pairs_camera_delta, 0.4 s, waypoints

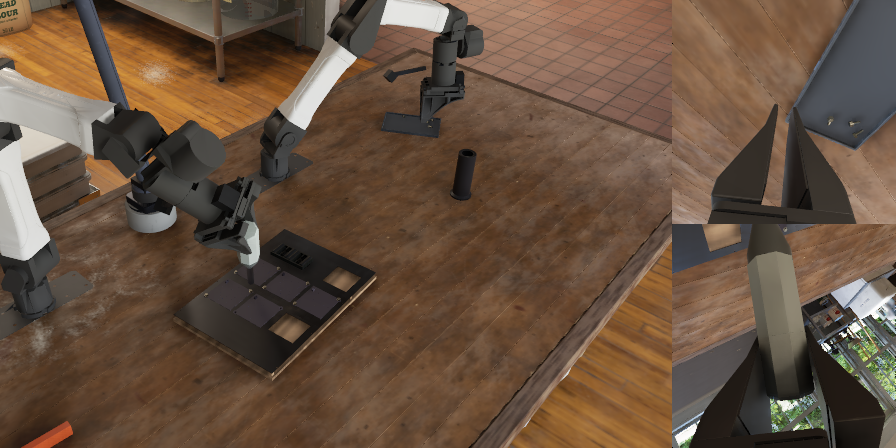R -137 25 1080, 72 46 52, 25 -87 43, 34. L 216 -265 1730, 2 86 51, -2 -51 86, 12. Camera 883, 4 -80 -60

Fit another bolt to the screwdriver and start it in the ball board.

R: position x=+0 y=+0 z=+0 grip=-10 | L: position x=+22 y=-8 z=+51 rotation rx=+6.0 ry=+3.3 rz=+2.4
